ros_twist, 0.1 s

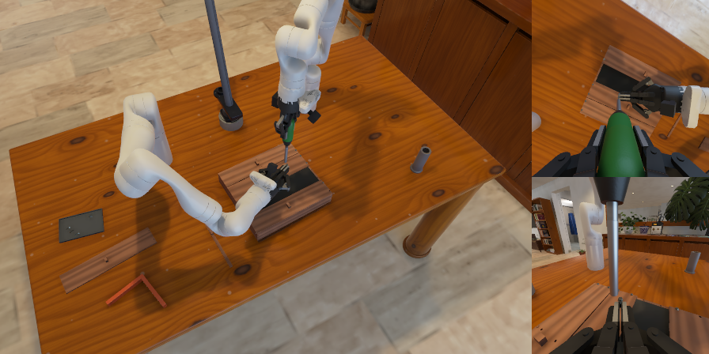R 403 27 887, -48 84 -24, 87 50 0, 2. L 383 43 1073, 1 -3 -100, 50 -87 3, 38. Camera 1078 -391 1966, -51 27 -82, 45 89 1

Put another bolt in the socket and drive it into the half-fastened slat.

right_twist: {linear: {x: 0.000, y: 0.000, z: 0.000}, angular: {x: 0.00, y: 0.00, z: 0.00}}
right_gripper: {position: 0.000}
left_twist: {linear: {x: 0.025, y: 0.002, z: -0.005}, angular: {x: 0.00, y: 0.00, z: 0.00}}
left_gripper: {position: 0.000}
